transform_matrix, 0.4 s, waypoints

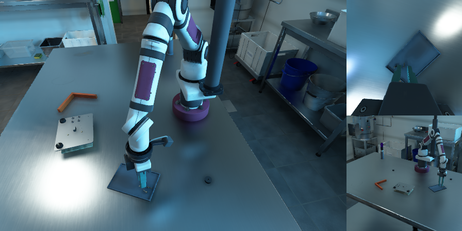R 254 337 32, 7 1 -100, 17 -99 0, 16. Camera 218 646 588, -15 -72 -68, -98 20 0
matrix: 0.983 0.172 0.072 0.254 0.171 -0.985 0.013 0.337 0.074 0.000 -0.997 0.032; gripper: 0.016

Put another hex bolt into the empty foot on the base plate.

matrix: 0.985 0.171 0.030 0.253 0.171 -0.985 0.008 0.338 0.031 -0.002 -1.000 0.028; gripper: 0.000
